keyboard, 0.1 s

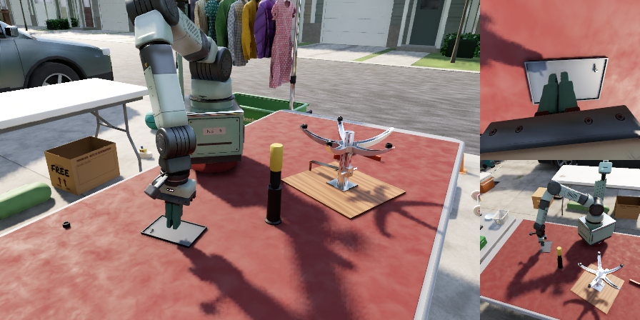R -164 498 749, -9 100 2, -97 -9 24, 6. Camera 548, 0 40 92, 100 -1 0

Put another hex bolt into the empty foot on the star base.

> d20 r8 s7 q1 j2 x6
